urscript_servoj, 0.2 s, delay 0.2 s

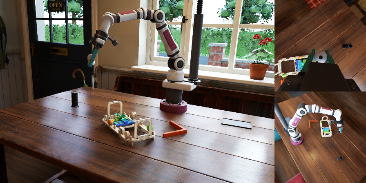R joints 36 24 78 -20 65 -10, 419 -315 299, 30 -26 -92, -68 -74 -1, 35. Camera 1375 488 471, -85 -46 -24, -49 87 3
servoj([0.6277, 0.4180, 1.3638, -0.3517, 1.1282, -0.1672])
rq_move(145)

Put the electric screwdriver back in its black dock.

servoj([0.7957, 0.5710, 1.1709, -0.3494, 1.1498, -0.2242])
rq_move(176)
